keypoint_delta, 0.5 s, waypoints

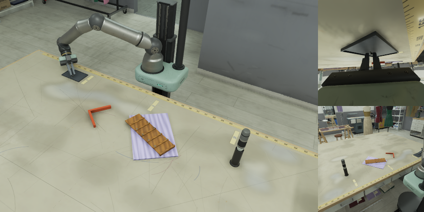R -524 1010 1496, 36 64 -68, 89 0 46, 10. Base. Camera 1030, 3 65 76, 100 -5 0

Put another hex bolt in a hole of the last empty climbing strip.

R500504501500499500500500500
